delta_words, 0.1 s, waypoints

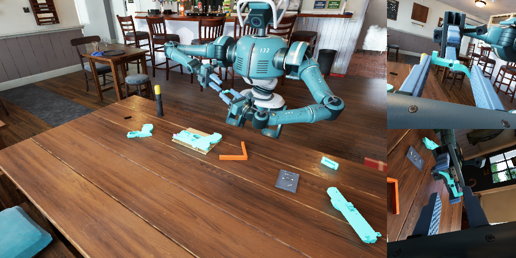R 112 372 1030, 56 26 -79, 3 -96 -29, 31. L 147 393 981, -56 -25 79, 82 -4 57, 55. Base. Camera 1443, -1 51 86, 100 3 0

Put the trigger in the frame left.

R left 1 away 1 tipaway 0 L left 5 up 2 away 2 tipaway 1 close 4 B500500500
